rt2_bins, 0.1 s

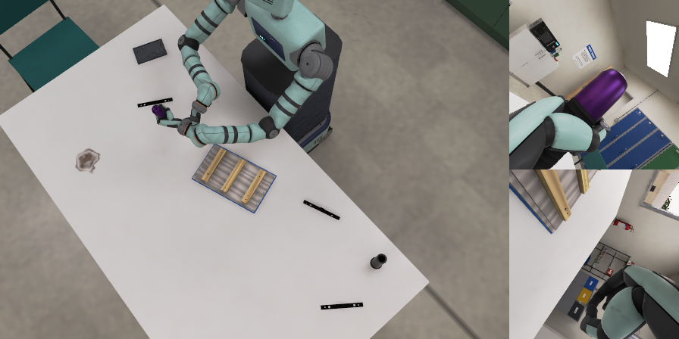R 604 12 179, 81 -40 -43, 44 90 -1, 0, tips 15 34 90, 16 43 92, 6 36 58. L 623 -41 366, -25 -94 24, -96 26 2, 0, tips 31 -51 87, 16 -29 65, 5 -27 63. Base. Camera 833 875 1909, -19 -29 -94, -76 65 -5

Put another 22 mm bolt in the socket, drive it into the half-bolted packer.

0 128 128 128 128 128 128 255 128 128 128 128 128 128 128 128 128 127 128 126 128 128 128 255 128 128 128 128 128 128 128 128 128 128 128 128
